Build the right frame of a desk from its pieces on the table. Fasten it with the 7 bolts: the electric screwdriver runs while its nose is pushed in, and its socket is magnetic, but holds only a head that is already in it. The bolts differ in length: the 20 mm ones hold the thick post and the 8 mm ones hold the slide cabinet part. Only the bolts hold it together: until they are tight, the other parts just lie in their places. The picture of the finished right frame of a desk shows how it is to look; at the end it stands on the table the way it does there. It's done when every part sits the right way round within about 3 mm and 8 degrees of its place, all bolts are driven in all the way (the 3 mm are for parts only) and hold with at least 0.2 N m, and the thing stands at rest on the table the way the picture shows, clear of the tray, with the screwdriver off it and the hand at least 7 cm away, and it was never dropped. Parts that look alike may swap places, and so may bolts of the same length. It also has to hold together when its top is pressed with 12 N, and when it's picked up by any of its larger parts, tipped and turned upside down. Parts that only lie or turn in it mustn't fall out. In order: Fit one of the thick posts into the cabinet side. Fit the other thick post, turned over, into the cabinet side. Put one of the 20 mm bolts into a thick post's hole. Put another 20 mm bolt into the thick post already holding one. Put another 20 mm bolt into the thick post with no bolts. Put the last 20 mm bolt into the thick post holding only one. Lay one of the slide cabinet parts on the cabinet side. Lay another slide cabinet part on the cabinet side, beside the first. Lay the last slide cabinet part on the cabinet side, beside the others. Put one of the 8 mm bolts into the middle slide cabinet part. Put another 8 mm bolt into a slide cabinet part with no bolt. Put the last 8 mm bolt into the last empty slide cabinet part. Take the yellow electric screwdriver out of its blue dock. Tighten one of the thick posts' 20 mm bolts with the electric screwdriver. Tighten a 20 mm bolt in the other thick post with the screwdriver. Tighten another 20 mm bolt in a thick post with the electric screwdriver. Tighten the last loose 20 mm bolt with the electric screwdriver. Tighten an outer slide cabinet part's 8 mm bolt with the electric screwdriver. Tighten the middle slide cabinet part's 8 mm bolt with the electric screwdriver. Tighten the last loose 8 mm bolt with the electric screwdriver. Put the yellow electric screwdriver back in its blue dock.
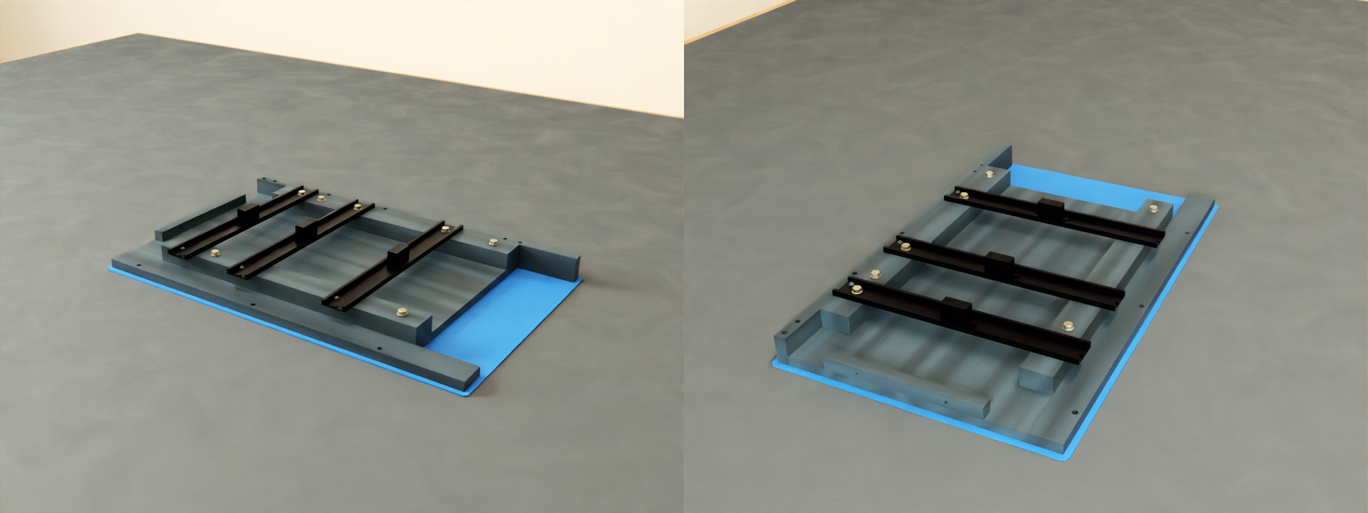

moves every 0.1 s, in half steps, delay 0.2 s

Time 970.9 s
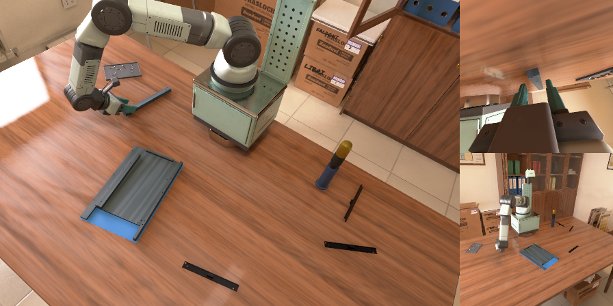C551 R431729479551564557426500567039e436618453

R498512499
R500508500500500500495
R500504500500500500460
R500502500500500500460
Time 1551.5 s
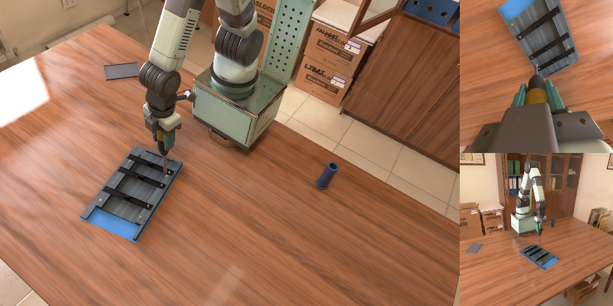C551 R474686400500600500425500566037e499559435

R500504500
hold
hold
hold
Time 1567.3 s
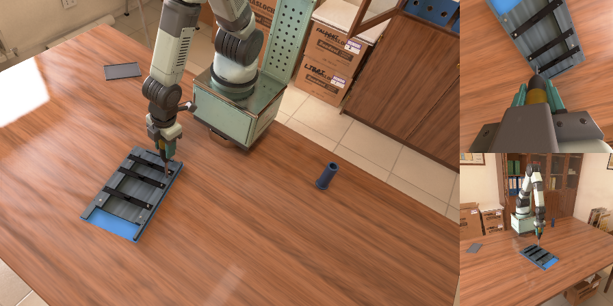C551 R475695402500600500426500567037e496563430

hold
hold
hold
hold
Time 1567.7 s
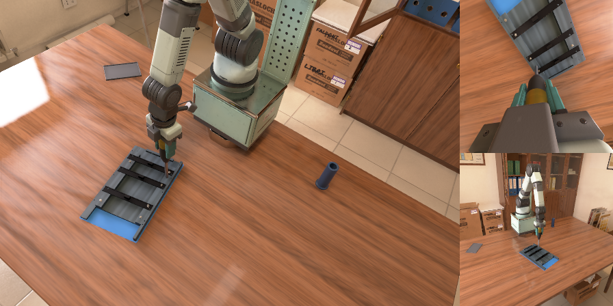C551 R475695402500600500426500567037e496563430

hold
hold
hold
hold
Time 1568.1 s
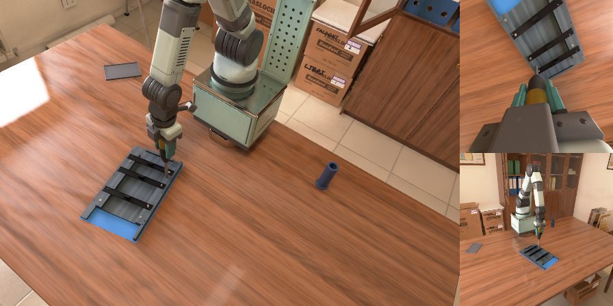C551 R475695402500600500426500567037e496563430

hold
hold
hold
hold
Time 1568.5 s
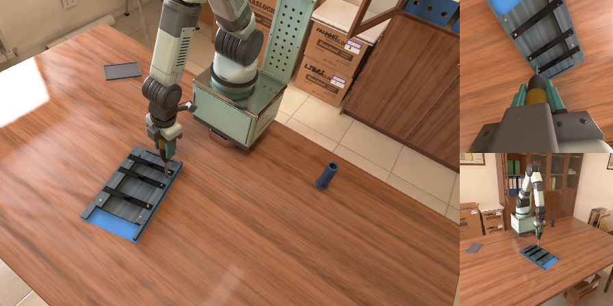C551 R475695402500600500426500567037e496563430

hold
hold
hold
hold
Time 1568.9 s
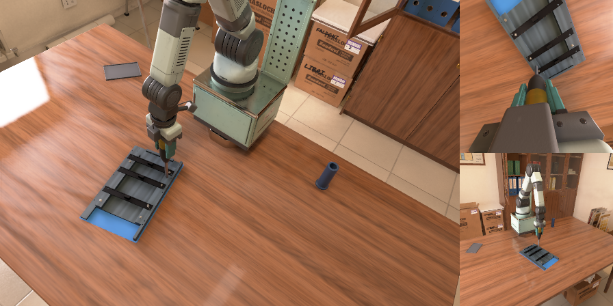C551 R475695402500600500426500567037e496563430

hold
hold
hold
hold
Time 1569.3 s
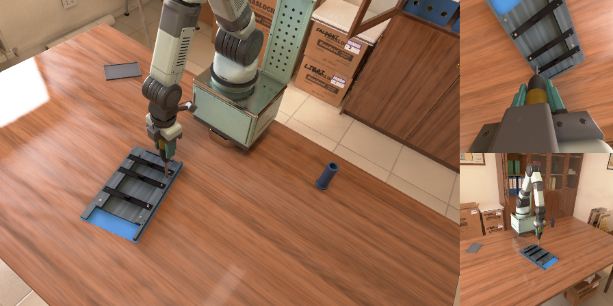C551 R475695402500600500426500567037e496563430

hold
R501504503
R500500500
R499490502
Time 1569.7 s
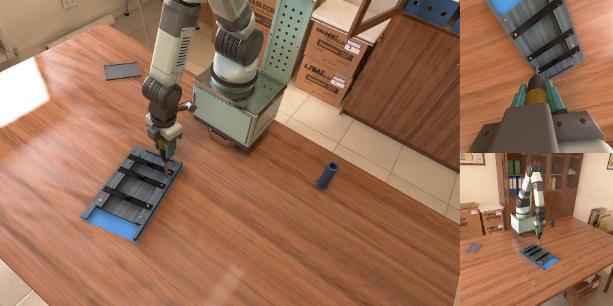C551 R475695402500600500426500567037e496563430

R497480501
R487474505
R470466509
R447472517
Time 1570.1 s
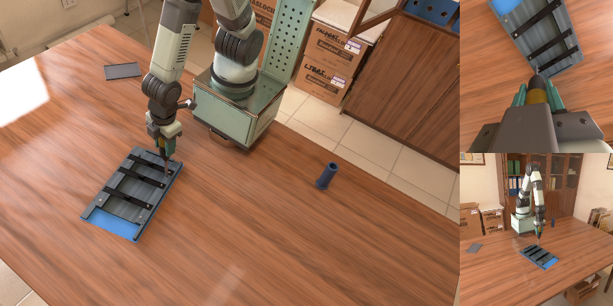C551 R474691402500600500426500567037e498561433

R427482523
R412492528
R407498530
R411502530
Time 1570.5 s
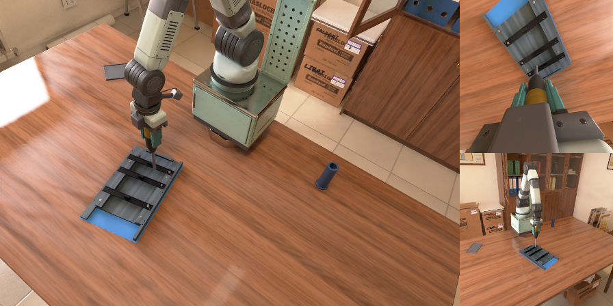C551 R460687407500600500426500567037e492561438

R422506525
R445508518
R465506511
R482504506
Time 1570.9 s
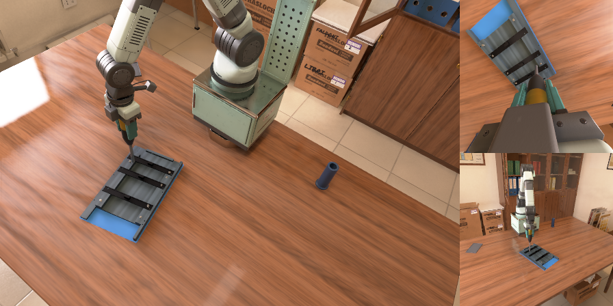C551 R444689412500600500426500567037e483564440

hold
hold
hold
hold
hold
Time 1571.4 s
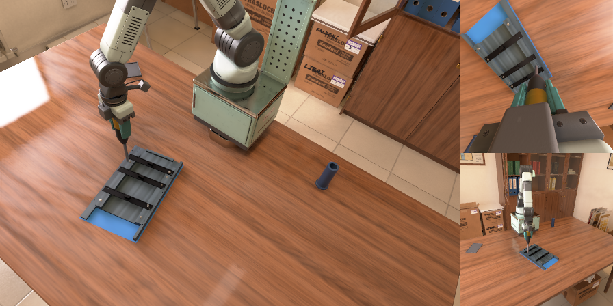C551 R441690413500600500426500567037e481565440

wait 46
R502498501
R503500503
R507502505
R507504505
R505504504
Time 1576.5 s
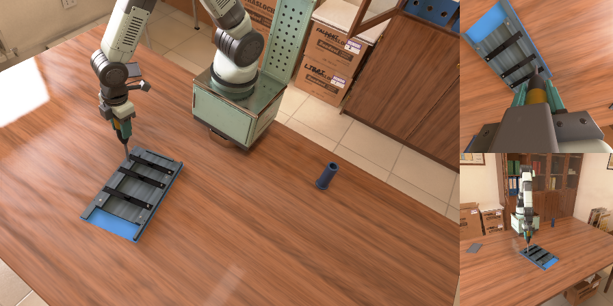C551 R442690413500600500426500567037e482565440

hold
R502500501
hold
hold
hold
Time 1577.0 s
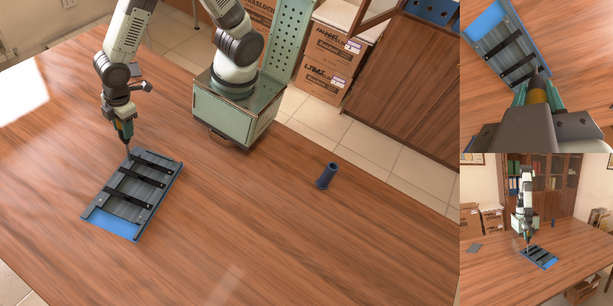C551 R443691414500600500426500567037e481565440

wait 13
R500500500
R500502500
R500504500
R500506500
hold
R500506500
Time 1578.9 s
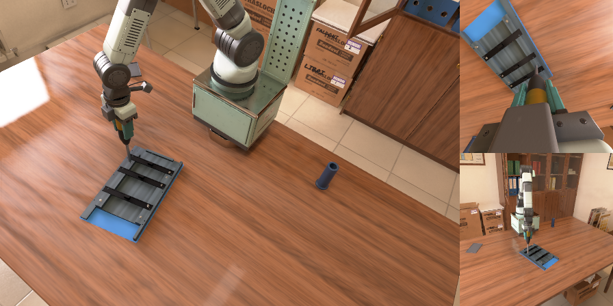C551 R443692414500600500426500567037e481566439

hold
hold
R502504501
R500506500
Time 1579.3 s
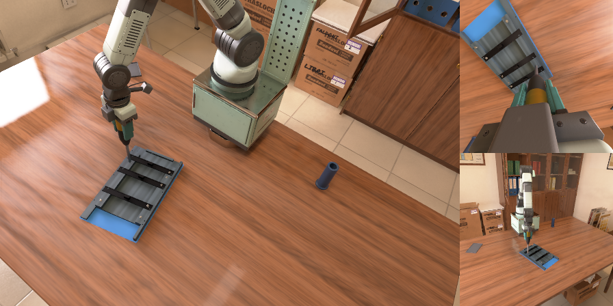C551 R443692414500600500426500567037e481566439

hold
hold
R502504501
R502506501
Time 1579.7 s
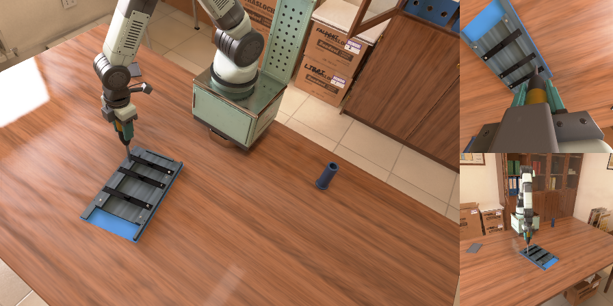C551 R443693414500600500426500567037e480566439

hold
hold
R500504500
hold
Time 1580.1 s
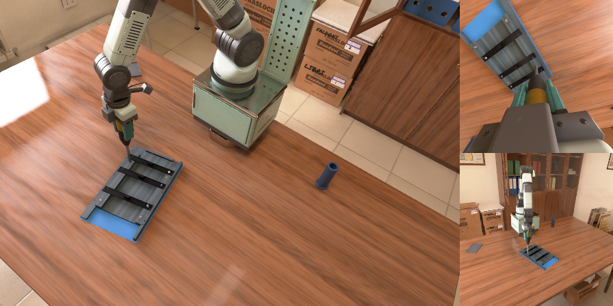C551 R443693414500600500426500567037e480566439

hold
hold
hold
hold
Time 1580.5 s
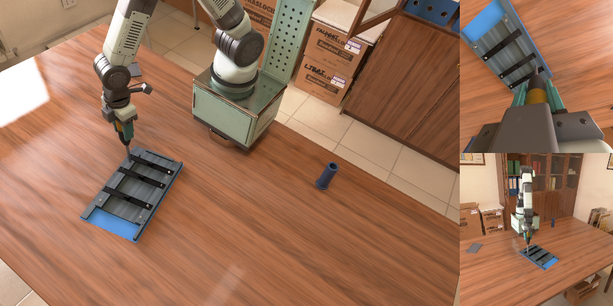C551 R443693414500600500426500567037e480566439

hold
hold
R500506500
hold
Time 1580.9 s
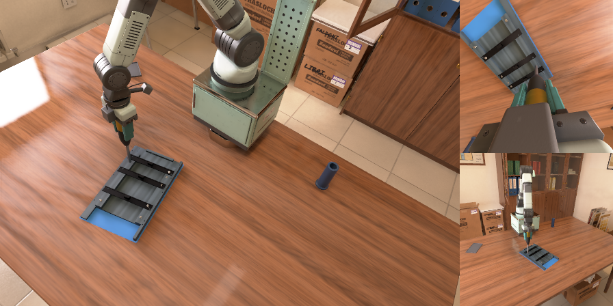C551 R443693414500600500426500567037e480566439

hold
R502506501
hold
hold
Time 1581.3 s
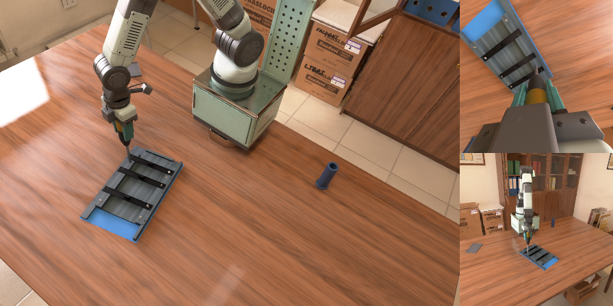C551 R443693414500600500426500567037e480566439

hold
hold
R500506500
hold
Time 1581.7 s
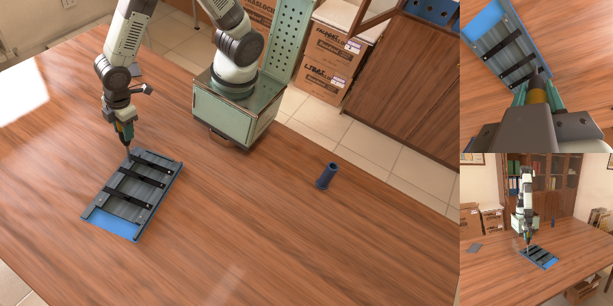C551 R443693414500600500426500567037e480566439

hold
hold
R502506501
hold
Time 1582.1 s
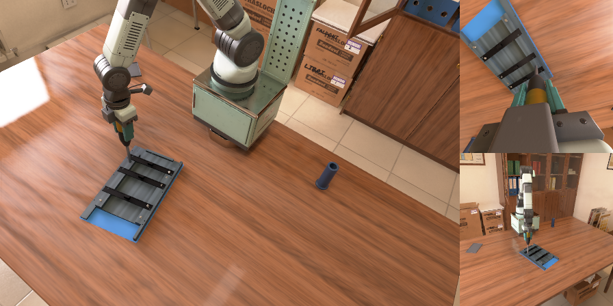C551 R443694414500600500426500567037e480567438

hold
hold
R500506500
hold
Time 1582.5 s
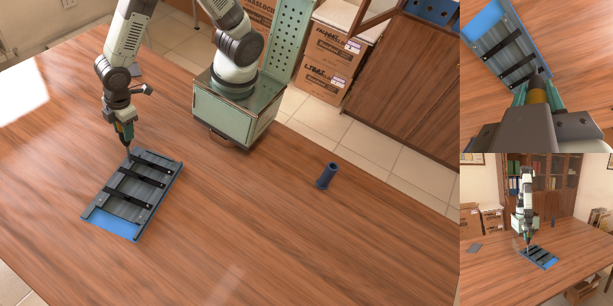C551 R443694414500600500426500567037e480567438

hold
hold
hold
R502506501
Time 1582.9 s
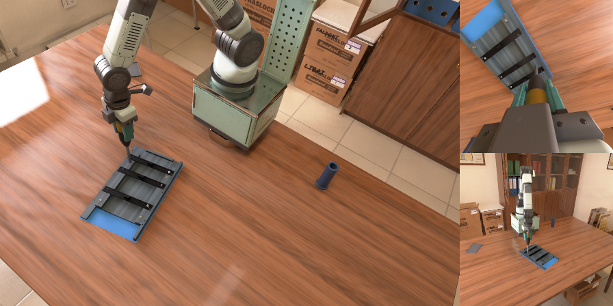C551 R443694414500600500426500567037e480567438

hold
hold
R500506500
hold
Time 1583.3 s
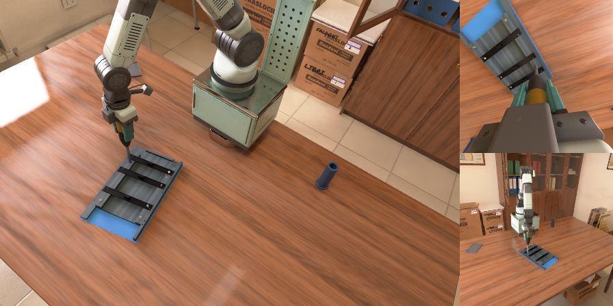C551 R443694414500600500426500567037e480567438

hold
hold
hold
R502506501
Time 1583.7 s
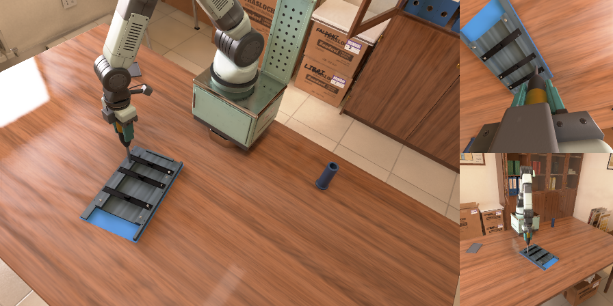C551 R443694414500600500426500567037e479567438

hold
R500506500
R500506500
hold
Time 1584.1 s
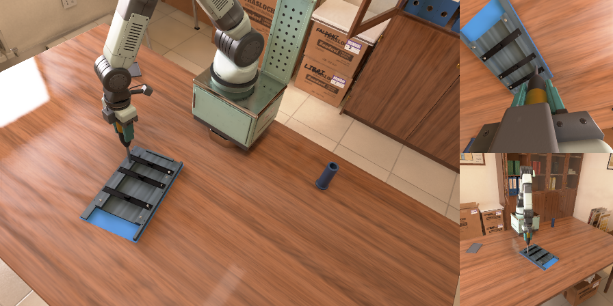C551 R443694414500600500426500567037e479567438

hold
hold
R502506501
hold
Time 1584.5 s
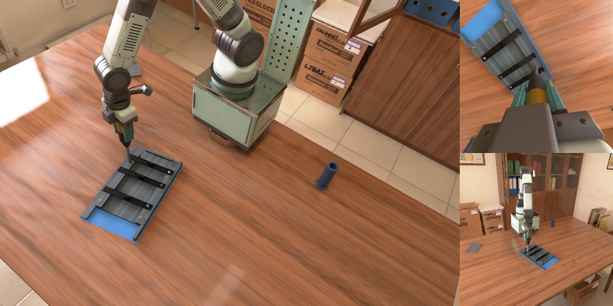C551 R443694414500600500426500567037e479567438

R500506500
R500508500
R500506500
hold
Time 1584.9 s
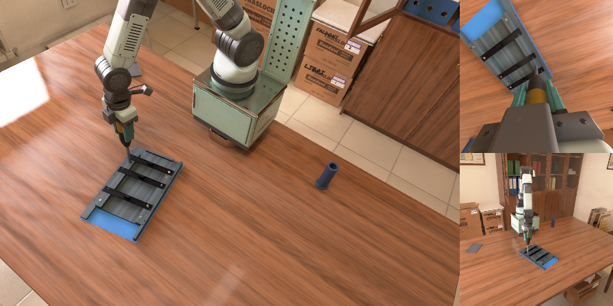C551 R443695414500600500426500567037e479567438

hold
hold
hold
R502508501
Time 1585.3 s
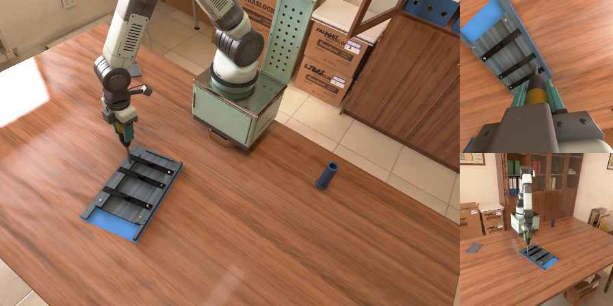C551 R443695414500600500426500567037e479567438

hold
R502506501
hold
hold
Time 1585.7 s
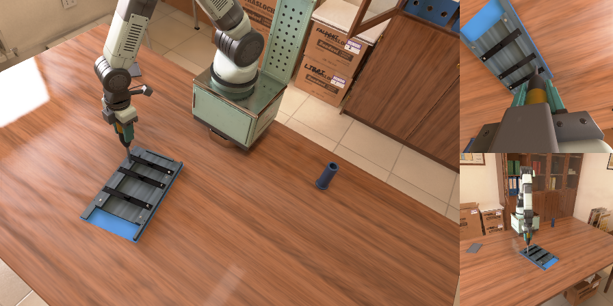C551 R443695414500600500426500567037e479567438

hold
hold
hold
hold
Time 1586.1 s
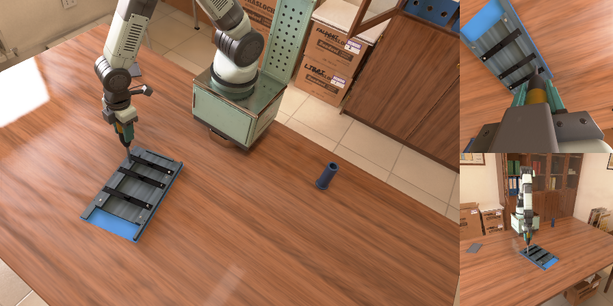C551 R443695414500600500426500567037e479567438

hold
hold
hold
hold
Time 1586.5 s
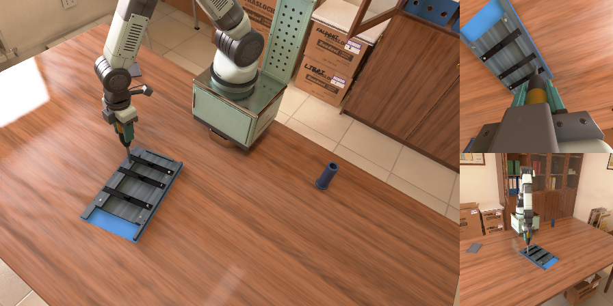C551 R443695414500600500426500567037e479567438

hold
R500504500
R500500500
R500492500
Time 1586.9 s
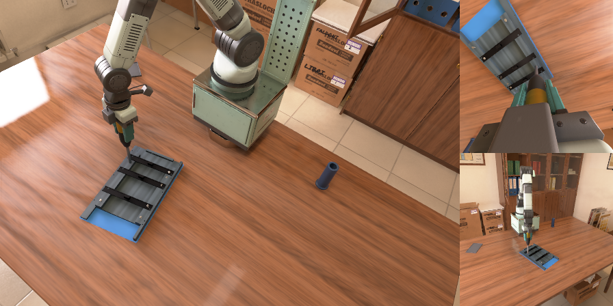C551 R443695414500600500426500567037e479567438

R498482499
R496474490
R489466476
R481472453
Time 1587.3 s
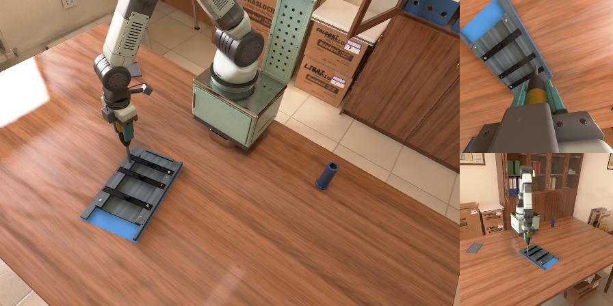C551 R443692414500600500426500567037e481566439

R473480432
R468490417
R465496409
R463498404
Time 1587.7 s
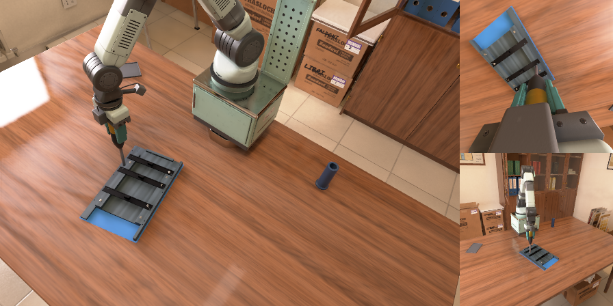C551 R438688403500600500426500567037e480568434

R463500408
R466502416
R473508430
R481508453
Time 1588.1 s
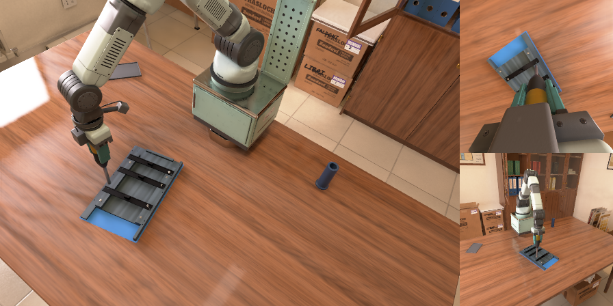C551 R430688383500600500426500567037e476578424

R488508471
hold
hold
hold
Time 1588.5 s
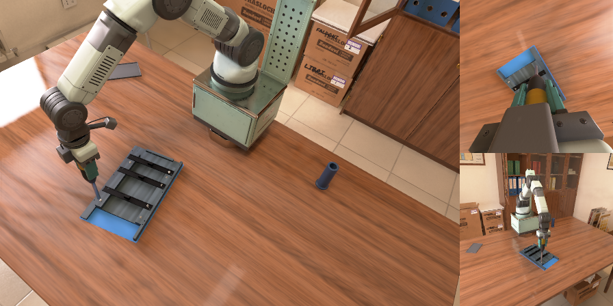C551 R427690374500600500426500567037e474583419

R500498500
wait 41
R501498503
R505500504
R506502507
R507502505
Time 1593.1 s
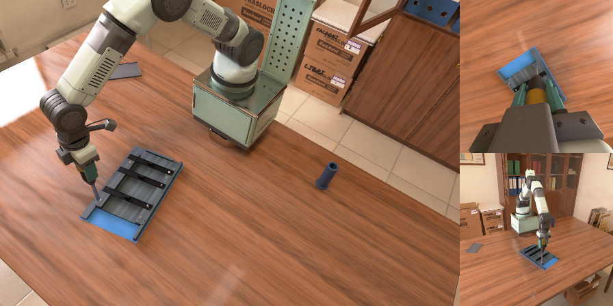C551 R427690374500600500426500567037e474582420

R503502503
hold
hold
R500498500
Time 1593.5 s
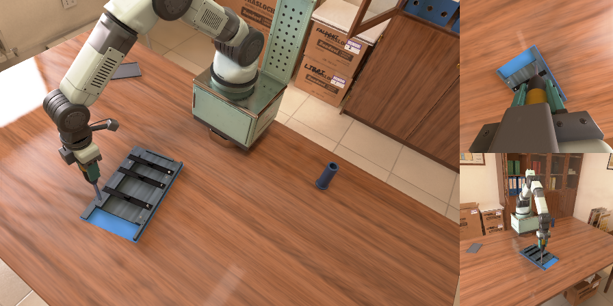C551 R428691375500600500426500567037e475582420

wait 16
R500502500
R500506500
R500506500
R500504500
R502508501
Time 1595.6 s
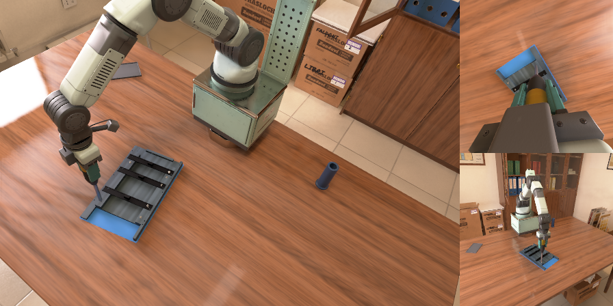C551 R428692375500600500426500567037e474582419

hold
hold
R500506500
R500506500
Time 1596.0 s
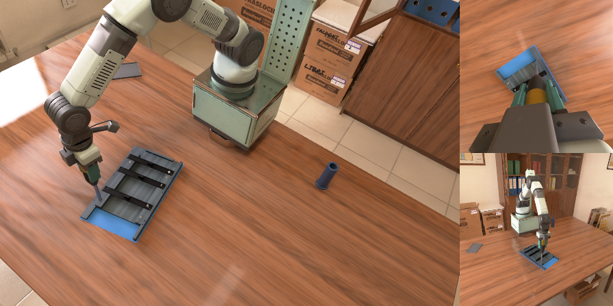C551 R428692375500600500426500567037e474583419

hold
R500506500
R500508500
hold
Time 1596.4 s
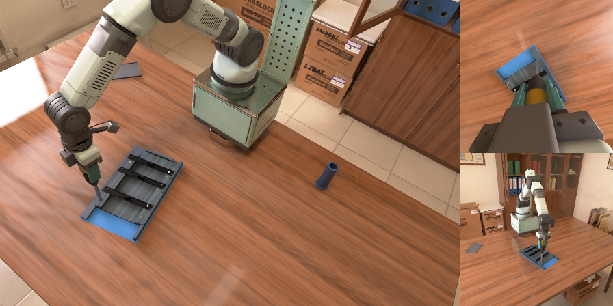C551 R428693375500600500426500567037e474583419

hold
hold
hold
hold
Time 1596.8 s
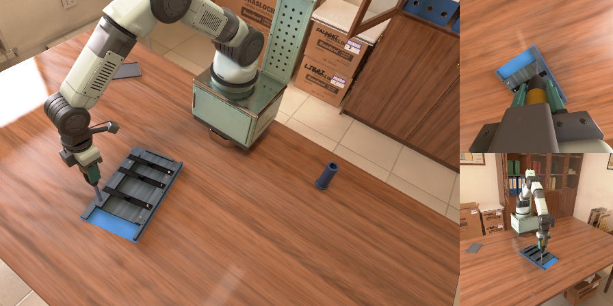C551 R428693375500600500426500567037e474583419

hold
hold
hold
hold
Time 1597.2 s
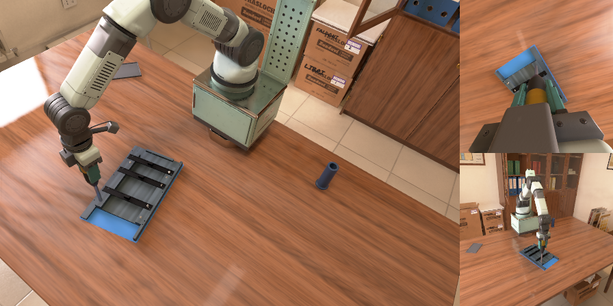C551 R428693375500600500426500567037e474583419

R502506501
hold
R500508500
hold
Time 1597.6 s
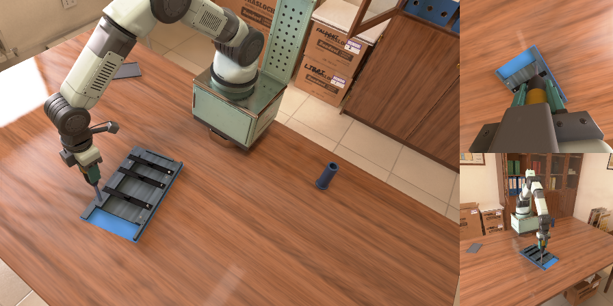C551 R428693375500600500426500567037e474583419

hold
hold
R502508501
hold
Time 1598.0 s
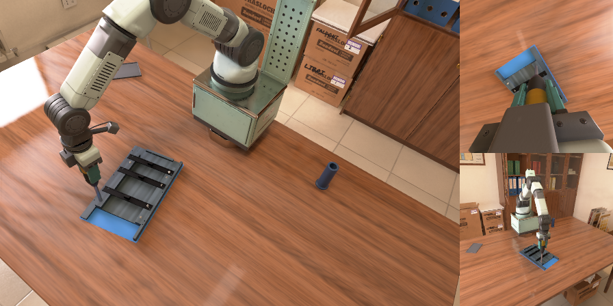C551 R428693375500600500426500567037e474583419

hold
hold
R499508502
hold
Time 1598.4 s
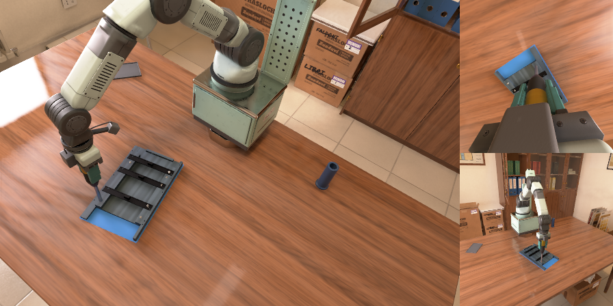C551 R428694375500600500426500567037e474583419

hold
R502508501
hold
hold
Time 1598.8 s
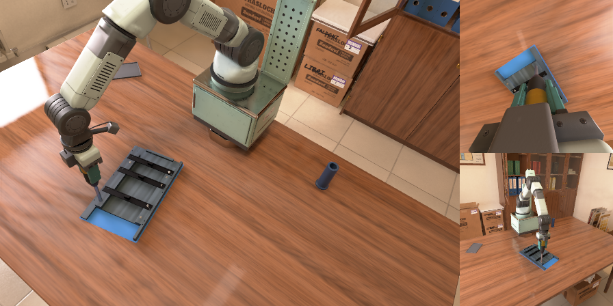C551 R428694375500600500426500567037e474584419

R500508500
hold
hold
hold
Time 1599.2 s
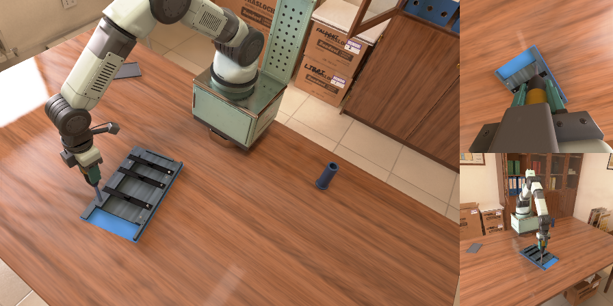C551 R428694375500600500426500567037e474584419

R502508501
hold
hold
R500508500
